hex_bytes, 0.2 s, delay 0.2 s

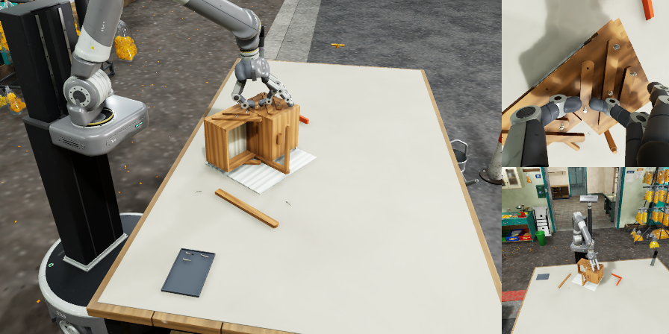R 20 670 1397, 13 99 4, 99 -13 10, 11, tips 0 -19 158, 30 111 167, 0 16 160, -30 111 167. Base. Camera 855, 0 55 84, 100 0 0

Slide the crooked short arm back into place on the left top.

800800800800800800FFF800800800800800800800800800800800800800800800
